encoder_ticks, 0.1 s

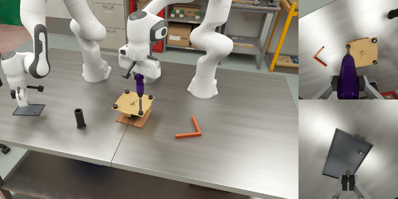R joints -24 19 -2 142 2 19 28, 488 -569 827, 0 0 -100, 82 57 0, 3. L joints 36 -7 0 131 0 56 15, 464 71 1064, 0 0 -100, -35 -94 0, 34. Camera 1357 329 1653, -77 -18 -61, -24 97 1
1778,2261,2024,3658,2071,2269,2364,3,2453,1970,2047,3537,2049,2686,2221,34

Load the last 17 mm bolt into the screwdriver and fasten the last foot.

1846,2205,2014,3723,2077,2269,2491,0,2453,1973,2048,3536,2049,2682,2221,0
